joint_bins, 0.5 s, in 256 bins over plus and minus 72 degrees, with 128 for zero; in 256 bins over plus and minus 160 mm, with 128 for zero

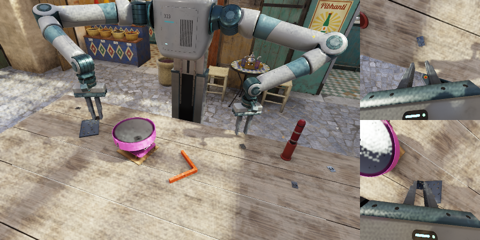R joints 93 50 -115 117 -100 69 44, 517 -271 136, 0 0 -100, 41 -91 0, 22. L joints 33 84 -83 140 -136 65 93, 260 400 36, 0 0 -100, 46 -89 0, 36. Torso joints 769. Base. Camera 1132 358 698, -76 -26 -59, -33 94 2

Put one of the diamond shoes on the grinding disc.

131 107 133 126 135 132 157 32 129 130 129 130 130 129 128 72 120 128 128 128
